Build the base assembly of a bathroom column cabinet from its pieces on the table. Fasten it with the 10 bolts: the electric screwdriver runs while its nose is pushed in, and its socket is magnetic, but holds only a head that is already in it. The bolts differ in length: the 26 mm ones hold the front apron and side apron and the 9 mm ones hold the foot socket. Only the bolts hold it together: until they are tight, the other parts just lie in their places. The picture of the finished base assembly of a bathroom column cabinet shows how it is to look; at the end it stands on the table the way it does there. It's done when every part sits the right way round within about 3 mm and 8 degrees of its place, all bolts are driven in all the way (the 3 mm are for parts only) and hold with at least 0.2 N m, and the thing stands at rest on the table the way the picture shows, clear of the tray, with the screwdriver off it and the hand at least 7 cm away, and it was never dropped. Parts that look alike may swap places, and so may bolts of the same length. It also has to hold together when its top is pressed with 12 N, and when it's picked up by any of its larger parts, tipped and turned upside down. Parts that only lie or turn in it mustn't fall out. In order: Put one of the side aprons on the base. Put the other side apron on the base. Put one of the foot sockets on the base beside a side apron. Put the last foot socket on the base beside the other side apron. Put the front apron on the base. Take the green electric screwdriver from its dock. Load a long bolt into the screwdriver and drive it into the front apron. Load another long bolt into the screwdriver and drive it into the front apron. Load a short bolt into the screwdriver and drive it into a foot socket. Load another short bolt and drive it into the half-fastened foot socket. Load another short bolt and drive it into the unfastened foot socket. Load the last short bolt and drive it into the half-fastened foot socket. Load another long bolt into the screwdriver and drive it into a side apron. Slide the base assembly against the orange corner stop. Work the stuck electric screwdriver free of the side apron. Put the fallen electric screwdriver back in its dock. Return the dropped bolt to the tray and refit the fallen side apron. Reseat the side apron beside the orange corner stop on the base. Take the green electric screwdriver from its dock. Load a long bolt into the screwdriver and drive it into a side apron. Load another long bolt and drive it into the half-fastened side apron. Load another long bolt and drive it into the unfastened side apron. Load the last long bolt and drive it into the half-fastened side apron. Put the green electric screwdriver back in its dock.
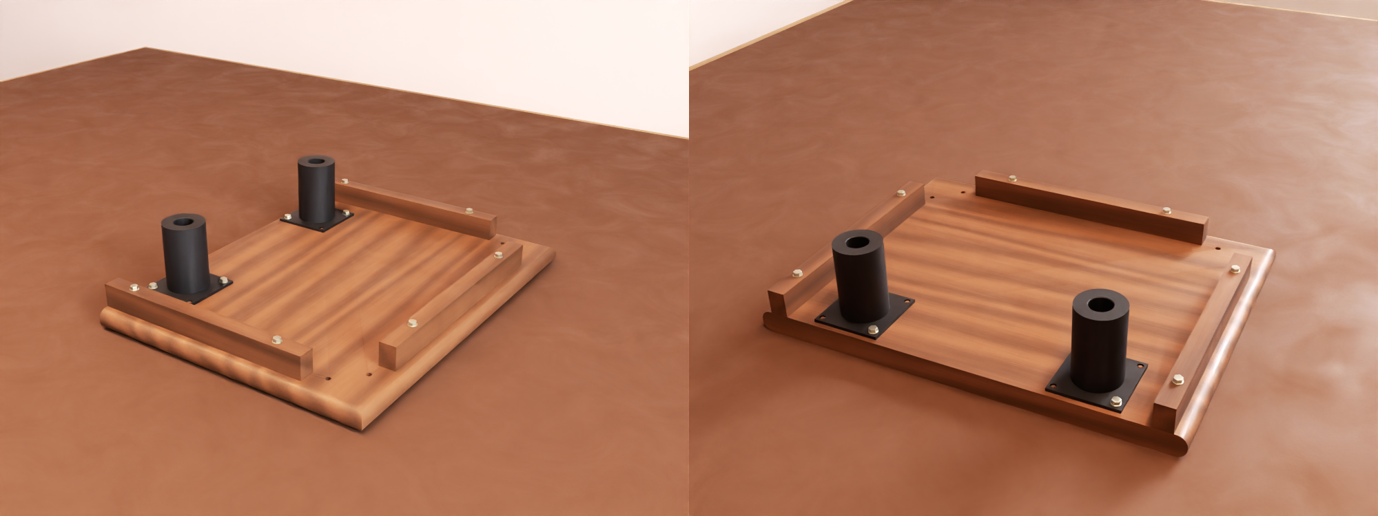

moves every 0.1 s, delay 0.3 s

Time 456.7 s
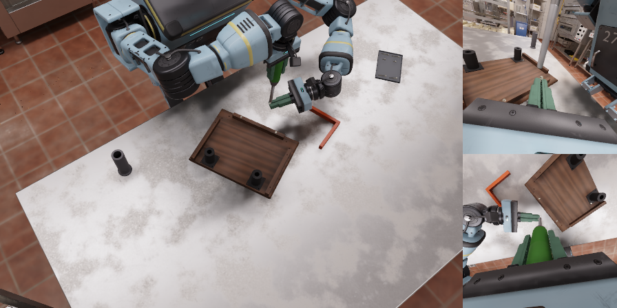C561 R536732445500600501419500442033e469691411 L535774448406522474474500596002e601752537

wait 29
R499501501
R499503503
R499503504
R499503503
R500504501
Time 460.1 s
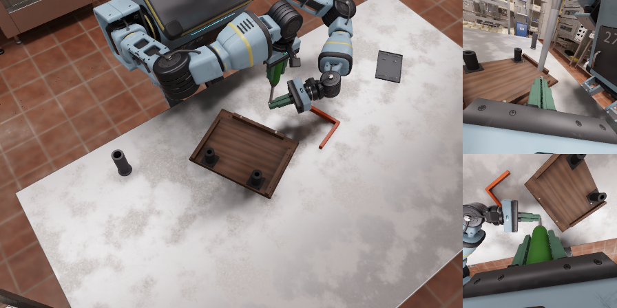C561 R536732445500600501419500442033e469691410 L535774448406522474474500596002e601752537

R500505500501498500500
R500505501501491500500
R500503501500482500500
R500502501500467500500e502504500
